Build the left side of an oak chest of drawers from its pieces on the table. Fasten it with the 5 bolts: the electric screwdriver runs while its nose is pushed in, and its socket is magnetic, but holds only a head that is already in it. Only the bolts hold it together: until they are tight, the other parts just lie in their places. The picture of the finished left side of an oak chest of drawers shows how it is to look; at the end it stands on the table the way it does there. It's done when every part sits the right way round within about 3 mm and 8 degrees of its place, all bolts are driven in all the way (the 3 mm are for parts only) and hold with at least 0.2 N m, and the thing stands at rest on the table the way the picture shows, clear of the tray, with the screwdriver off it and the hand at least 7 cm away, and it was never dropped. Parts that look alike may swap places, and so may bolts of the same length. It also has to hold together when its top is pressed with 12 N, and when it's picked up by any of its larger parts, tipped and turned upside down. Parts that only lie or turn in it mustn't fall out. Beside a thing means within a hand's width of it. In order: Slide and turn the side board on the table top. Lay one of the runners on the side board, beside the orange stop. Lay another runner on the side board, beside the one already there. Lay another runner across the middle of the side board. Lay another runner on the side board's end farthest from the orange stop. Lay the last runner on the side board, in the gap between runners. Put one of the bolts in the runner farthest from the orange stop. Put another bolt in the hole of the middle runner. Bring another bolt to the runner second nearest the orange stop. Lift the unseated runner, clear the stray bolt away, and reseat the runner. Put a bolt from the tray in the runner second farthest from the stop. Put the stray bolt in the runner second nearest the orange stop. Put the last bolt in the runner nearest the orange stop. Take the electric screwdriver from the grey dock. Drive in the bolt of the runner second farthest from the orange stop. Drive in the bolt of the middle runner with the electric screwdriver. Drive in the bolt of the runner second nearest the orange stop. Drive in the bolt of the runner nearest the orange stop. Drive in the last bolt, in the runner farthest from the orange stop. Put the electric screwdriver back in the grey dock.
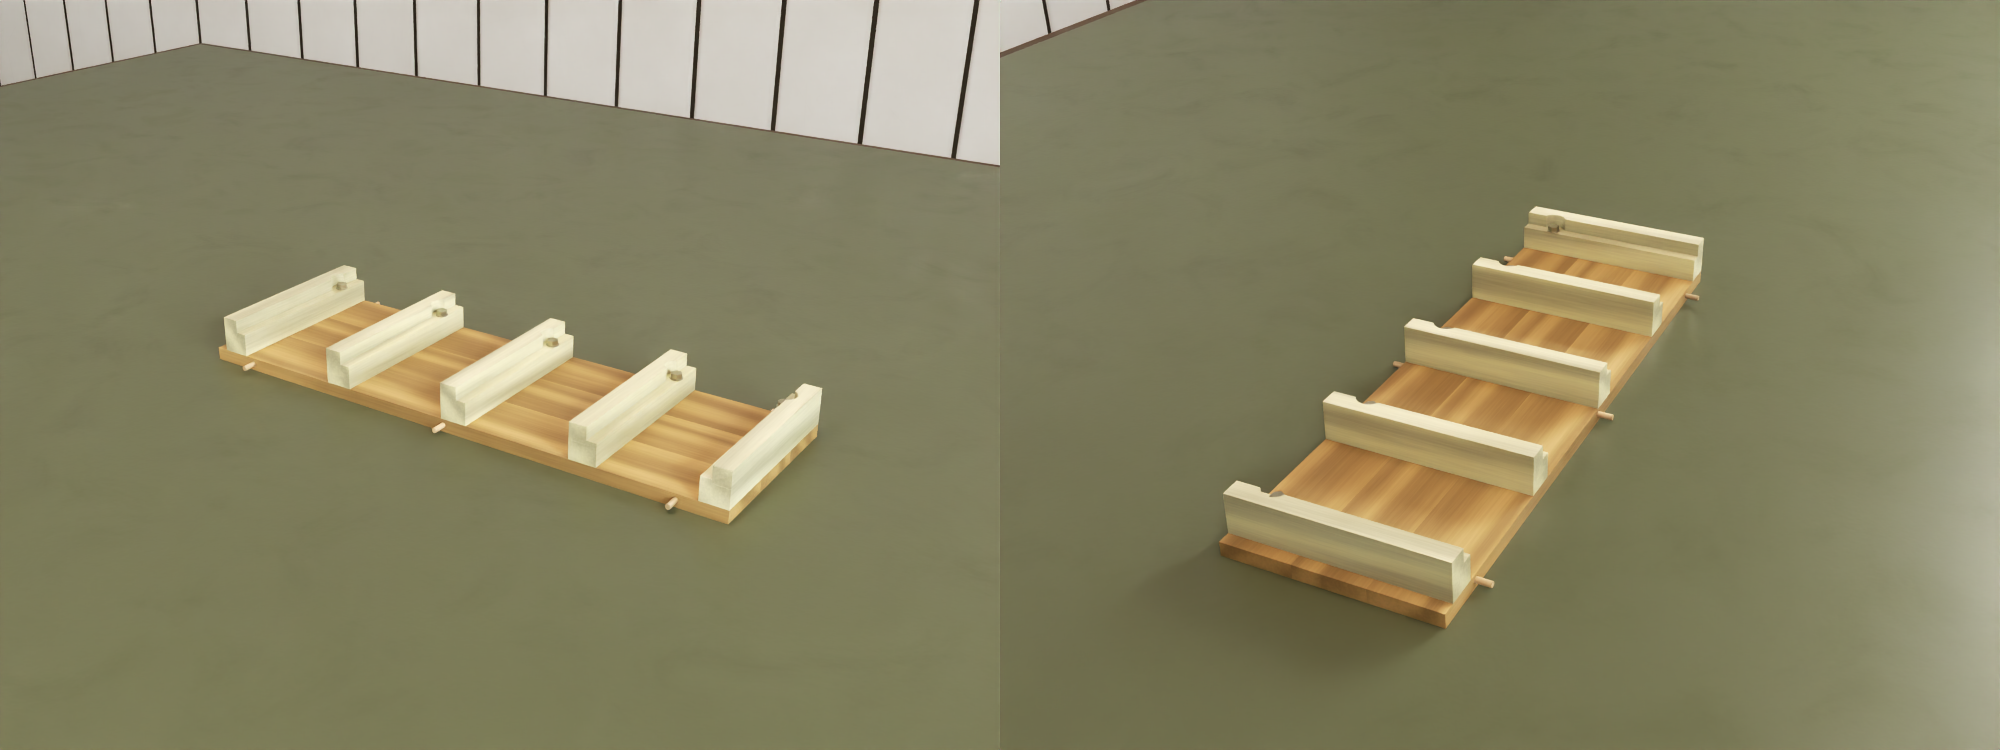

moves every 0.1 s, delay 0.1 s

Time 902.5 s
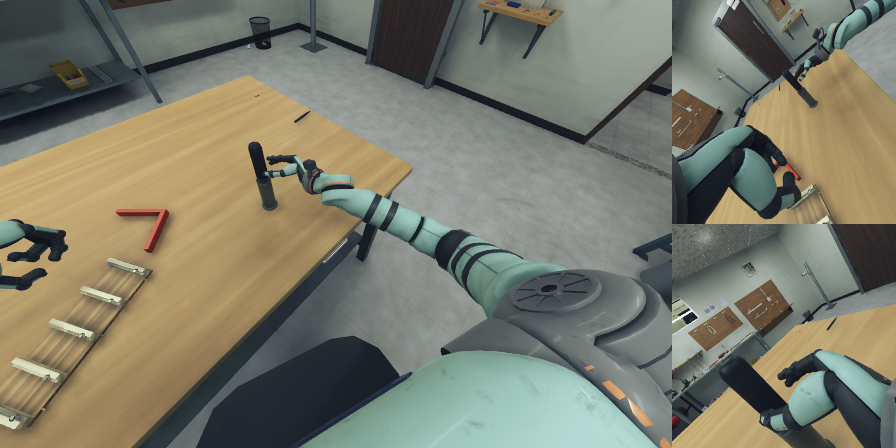C555 R463606366401515501503512599040t513518605i519571608m505570605e569603305 L404582285500600500481500402004t514472591i515448591m505464562e370567202 E474548

R477502500i501504497
R476503500
R478502499
R481501499i500496499
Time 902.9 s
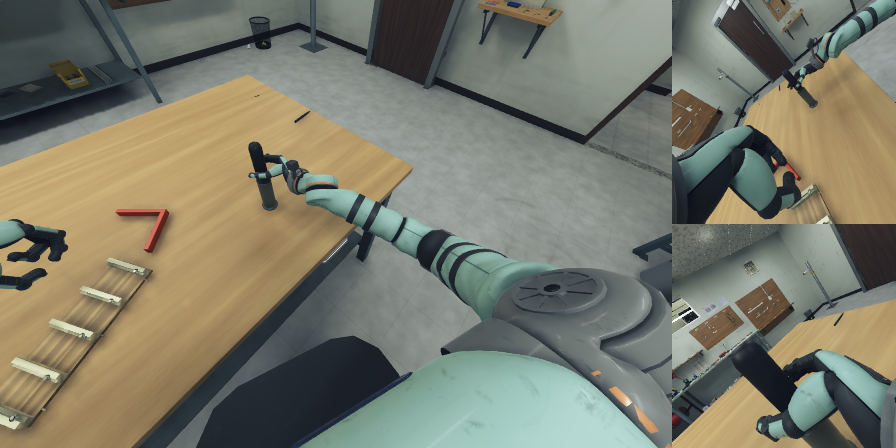C555 R454608367401515501503512599052t513508604i520575607m505571605e559605305 L404582285500600500481500402004t514472591i515448591m505464562e370567202 E474548

R485500500i500502500
R490500500i500496500
R494499499
R497498499
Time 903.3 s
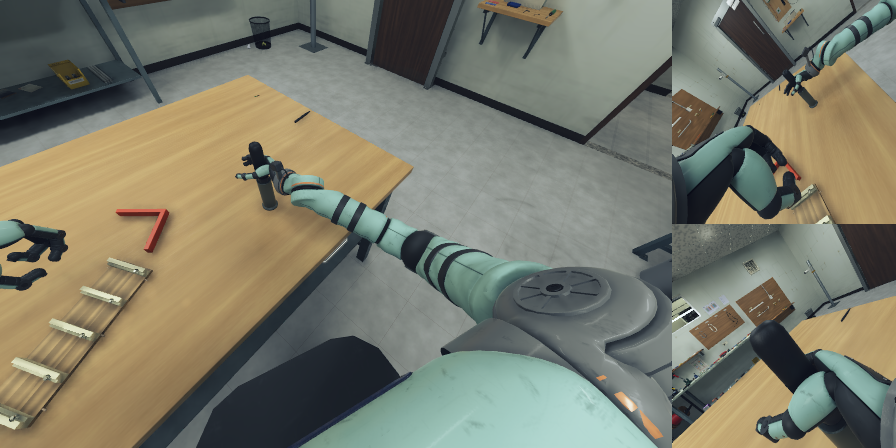C555 R447609367401515501503512599052t513508604i520574606m505571605e552606305 L404582285500600500481500402004t514472591i515448591m505464562e370567202 E474548

R498498500500500501500i500499500
hold
Rt499500501
Rt499501501m500499500
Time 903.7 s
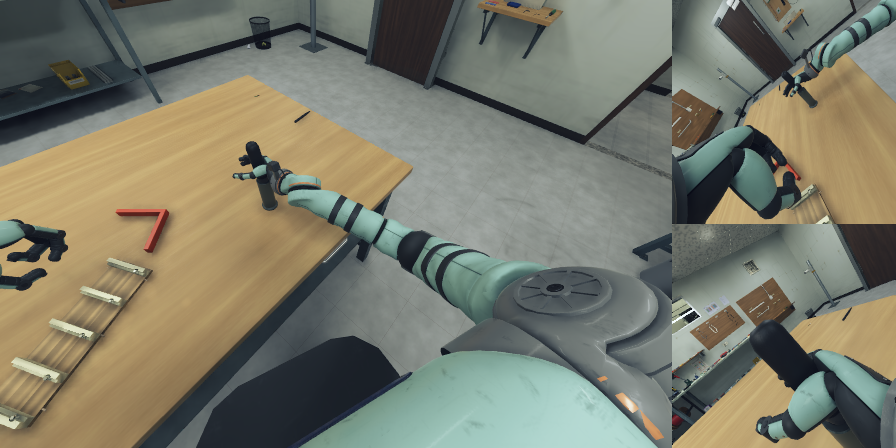C555 R445609367401514501503512599050t513508604i520571606m505571605e550606305 L404582285500600500481500402004t514472591i515448591m505464562e370567202 E474548

Rt500501500i500496500m500495500
Rt500499500
Ri500496500m500495500
Ri500495500m500495500
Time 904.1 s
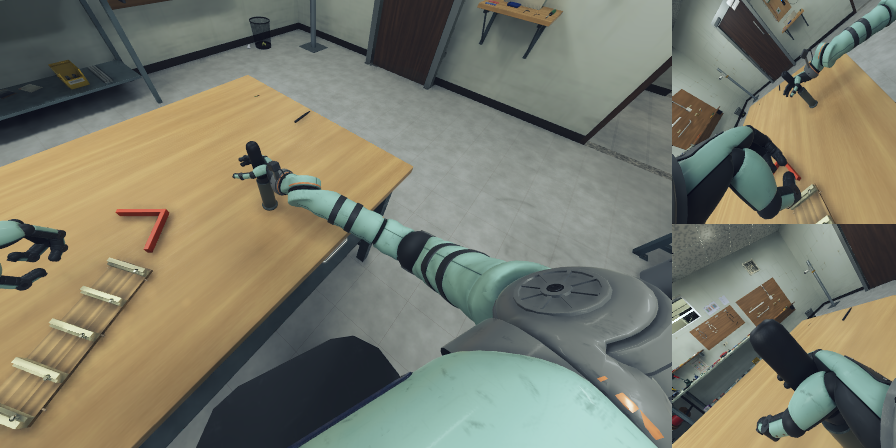C555 R445609367401514501503512599047t513508605i520568606m505567606e550606305 L404582285500600500481500402004t514472591i515448591m505464562e370567202 E474548

Ri500495500m500495500
Ri500494500m500495500
Ri500494500m500495500
Ri500494500m500494500
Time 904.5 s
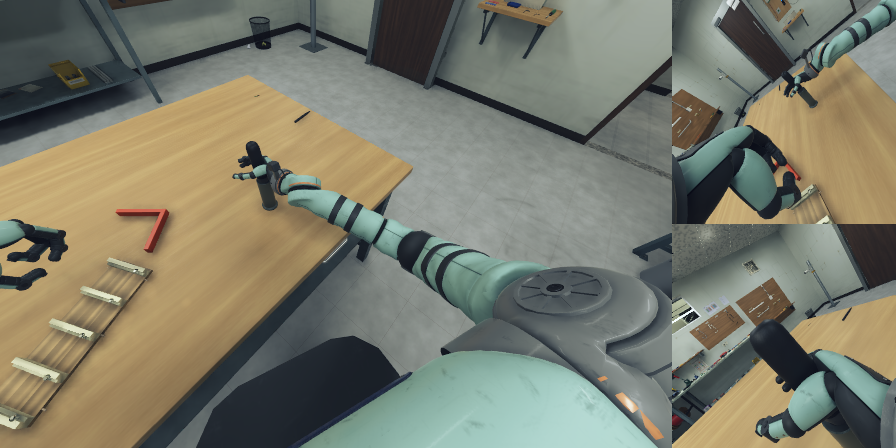C555 R445609367401514502503512599042t512507605i520562606m505561606e550606305 L404582285500600500481500402004t514472591i515448591m505464562e370567202 E474548

Ri500494500m500494500
Ri500494500m500494500
Ri500494500m500494500
Ri500494500m500494500
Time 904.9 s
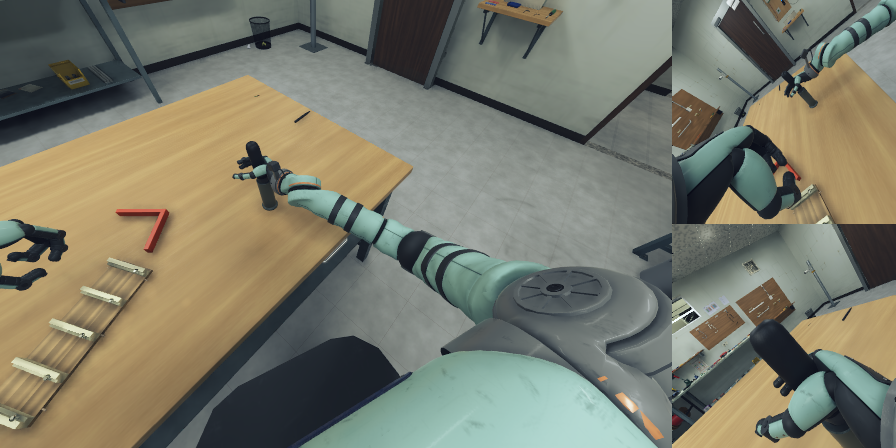C555 R445609367401514502503512599036t513507605i520555606m505554606e550606305 L404582285500600500481500402004t514472591i515448591m505464562e370567202 E474548

Ri500493500m500494500
Ri500493500m500494500
Ri500493500m500494500
Rt500502499i500495499m500496499
